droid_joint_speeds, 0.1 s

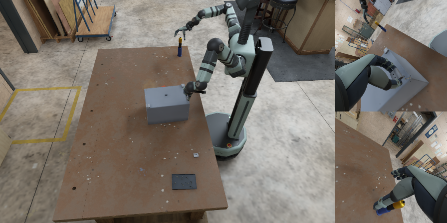R joints 147 64 32 109 44 11 -34, 543 -358 274, 17 16 -97, 96 -27 13, 81, tips 13 -10 103, 18 89 104, 3 89 105, -11 90 102. L joints 145 19 -53 112 -64 -36 -89, 363 363 236, 1 1 -100, -34 94 1, 27, tips 12 -16 105, 20 -56 106, 5 -56 105, -9 -36 48. Torso joints 740. Base. Camera 292 1410 1251, 13 -65 -75, -98 -20 0

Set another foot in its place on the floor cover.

[0.00, 0.00, 0.00, 0.00, 0.00, 0.00, 0.00, 0.00, 0.000, 0.000, 0.000, 0.000, 0.000, 0.000, 0.000, 0.000, 0.000, 0.000, 0.000, 0.000, -0.06, 0.02, 0.02, 0.00, 0.02, 0.05, -0.04, 0.86, 0.000, 0.000, 0.000, 0.000, 0.000, 0.000, 0.000, 0.000, 0.000, 0.000, 0.000, 0.000, 0.000, 0.000, 0.000, 0.00]
